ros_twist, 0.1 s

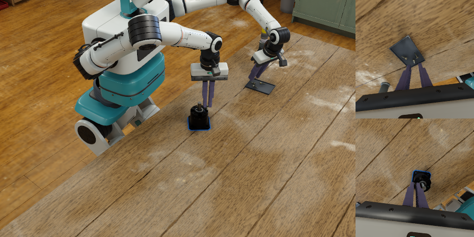R 384 -7 98, 0 0 -100, -85 -52 0, 8. L 453 329 48, -34 18 -92, -46 -89 0, 26. Base. Camera 850 -1059 982, -38 67 -64, 87 49 0

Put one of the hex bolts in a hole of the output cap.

right_twist: {linear: {x: -0.007, y: -0.004, z: -0.020}, angular: {x: 0.00, y: 0.00, z: 0.00}}
right_gripper: {position: 0.000}
left_twist: {linear: {x: 0.000, y: 0.000, z: 0.000}, angular: {x: 0.00, y: 0.00, z: 0.00}}
left_gripper: {position: 0.026}
cmd_vel: {linear: {x: 0.000, y: 0.000}, angular: {z: 0.00}}
